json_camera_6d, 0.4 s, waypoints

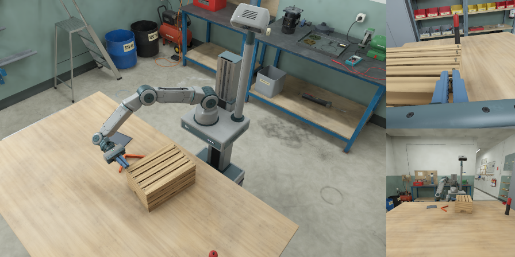R -350 192 1497, 72 59 -37, -69 50 -53, 6. Base. Camera 1351, 2 -73 -68
{"arm": {"position": [-0.350, 0.192, 1.497], "rotation": [0.131, -0.634, -0.762, -0.686, 0.497, -0.532], "gripper": 0.006}, "base": [0.000, 0.000, 0.000]}

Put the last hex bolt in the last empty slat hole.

{"arm": {"position": [-0.350, 0.194, 1.499], "rotation": [0.131, -0.634, -0.762, -0.686, 0.497, -0.532], "gripper": 0.000}, "base": [0.000, 0.000, 0.000]}
